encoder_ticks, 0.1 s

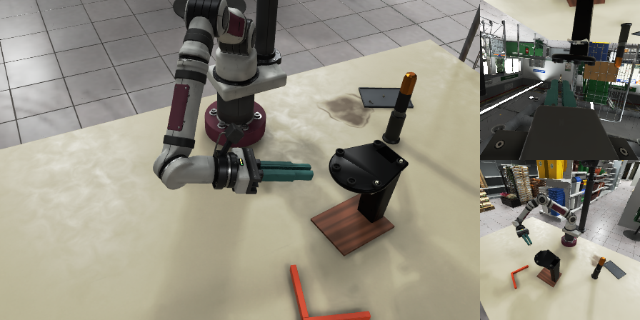R joints 38 49 86 24 122 -1, 428 -58 241, 26 95 -18, -97 26 0, 6. Camera 937 -445 871, -65 32 -69, 42 91 2
2482,2609,3025,2323,3433,2042,6

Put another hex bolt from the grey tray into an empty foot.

2477,2608,3028,2331,3427,2045,5
